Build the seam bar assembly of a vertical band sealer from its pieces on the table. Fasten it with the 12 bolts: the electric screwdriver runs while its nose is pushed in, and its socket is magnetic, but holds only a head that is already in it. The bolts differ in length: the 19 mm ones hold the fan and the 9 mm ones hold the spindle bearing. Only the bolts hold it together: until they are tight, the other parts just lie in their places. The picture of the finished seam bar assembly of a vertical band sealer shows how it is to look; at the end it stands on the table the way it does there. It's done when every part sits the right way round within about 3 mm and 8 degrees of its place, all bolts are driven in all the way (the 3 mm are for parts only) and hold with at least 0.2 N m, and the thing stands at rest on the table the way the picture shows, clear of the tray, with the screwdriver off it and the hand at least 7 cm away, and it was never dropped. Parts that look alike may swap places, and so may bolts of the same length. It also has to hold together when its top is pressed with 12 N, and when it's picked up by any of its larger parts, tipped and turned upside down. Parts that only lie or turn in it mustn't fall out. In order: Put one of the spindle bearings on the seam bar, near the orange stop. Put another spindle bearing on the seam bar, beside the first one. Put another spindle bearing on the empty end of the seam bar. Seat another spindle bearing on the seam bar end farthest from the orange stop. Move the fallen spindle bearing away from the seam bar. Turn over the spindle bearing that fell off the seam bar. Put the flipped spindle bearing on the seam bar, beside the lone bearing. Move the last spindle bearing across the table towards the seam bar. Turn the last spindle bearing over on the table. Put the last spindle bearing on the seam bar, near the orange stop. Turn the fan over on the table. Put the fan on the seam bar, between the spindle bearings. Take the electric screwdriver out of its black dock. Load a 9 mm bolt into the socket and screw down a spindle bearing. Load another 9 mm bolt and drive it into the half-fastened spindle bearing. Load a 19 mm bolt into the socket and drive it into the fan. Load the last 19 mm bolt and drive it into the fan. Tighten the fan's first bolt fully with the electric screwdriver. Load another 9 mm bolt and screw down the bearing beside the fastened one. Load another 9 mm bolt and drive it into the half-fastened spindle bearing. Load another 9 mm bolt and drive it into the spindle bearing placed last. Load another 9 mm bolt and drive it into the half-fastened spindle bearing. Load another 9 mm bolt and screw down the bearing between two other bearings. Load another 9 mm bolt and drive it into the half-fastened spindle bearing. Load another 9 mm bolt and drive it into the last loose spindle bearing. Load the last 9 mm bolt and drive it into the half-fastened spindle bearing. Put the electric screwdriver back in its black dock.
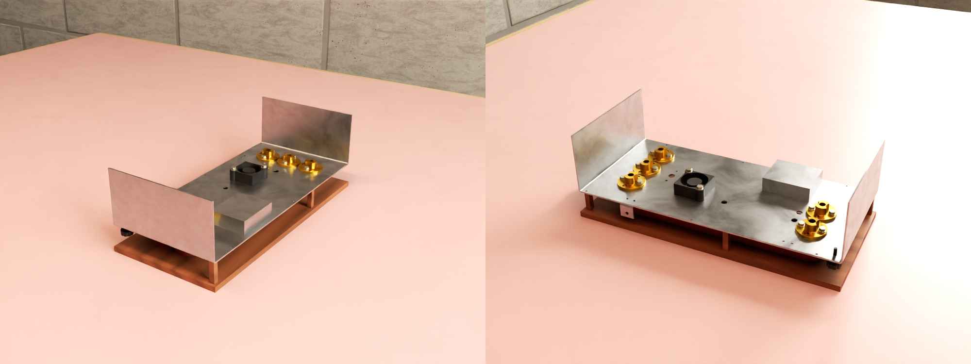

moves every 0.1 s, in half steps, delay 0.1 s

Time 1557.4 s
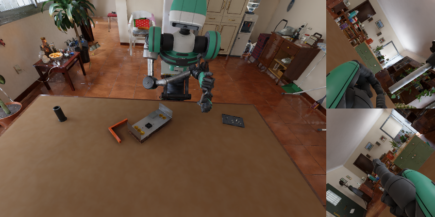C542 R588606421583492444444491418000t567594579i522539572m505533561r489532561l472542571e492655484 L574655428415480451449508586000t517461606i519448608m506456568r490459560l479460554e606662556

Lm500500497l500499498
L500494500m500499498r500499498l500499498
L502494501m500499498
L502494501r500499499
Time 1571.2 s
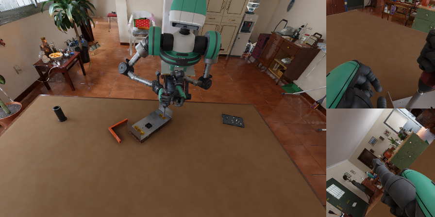C542 R533634414588491453452490413000t567594580i521539571m505533560r489531559l472541570e442648515 L534663432451571449428499569002t518465607i518441608m507457574r490460566l479460559e602667516

hold
hold
hold
hold
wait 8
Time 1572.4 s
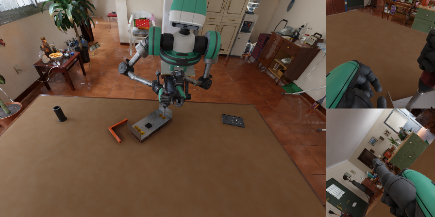C542 R533634414588491453452490413000t567594580i521539571m505533560r489531559l472541570e442648515 L534663432451570449428499569002t518465607i518441608m507457574r490460566l479460559e603667517

hold
hold
hold
hold
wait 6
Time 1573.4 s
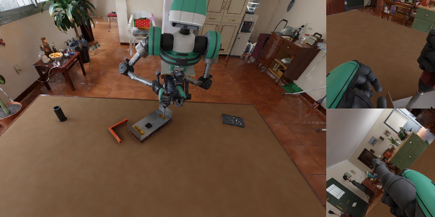C542 R533634414588491453452490413000t567594580i521539571m505533560r489531559l472541570e442648515 L534663432451570449428499569002t518465607i518441608m507457574r490460566l479460559e603667517

hold
hold
hold
hold
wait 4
